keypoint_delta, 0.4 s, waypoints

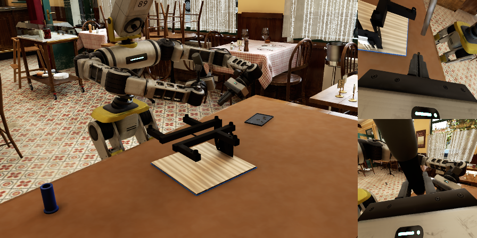R 94 379 1452, 24 -11 96, 94 -23 -26, 29. L 165 516 1495, -76 58 -28, -45 -17 88, 2. Base. Camera 690, -2 37 93, 100 4 0

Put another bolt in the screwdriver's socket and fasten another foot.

R500498500527495492472508507 L477493484495488492490486500 B500500500
